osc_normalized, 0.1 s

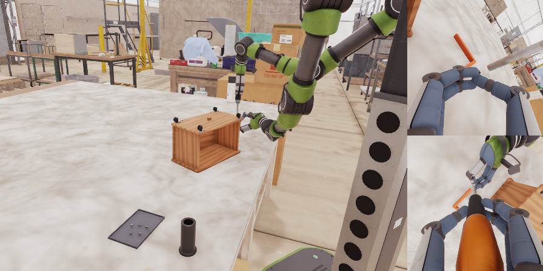R 662 27 248, -12 11 -99, -84 52 15, 18, tips 0 -18 144, 12 19 146, -12 16 146. L 642 36 86, 87 39 -29, 47 -57 67, 0, tips 0 3 129, 12 -3 131, -12 -3 131. Base. Camera -490 1005 565, 78 -52 -35, -54 -84 4

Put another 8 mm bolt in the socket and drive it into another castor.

[0.010, 0.006, 0.027, 0.000, 0.000, 0.000, 0.94, 0.000, 0.000, 0.000, 0.000, 0.000, 0.000, 0.000, 0.000, 0.000, 0.000, 0.000, 0.000, 0.000, 0.000, 0.000, 1.00, 0.000, 0.000, 0.000, 0.000, 0.000, 0.000, 0.000, 0.000, 0.000, 0.000, 0.000, 0.000]
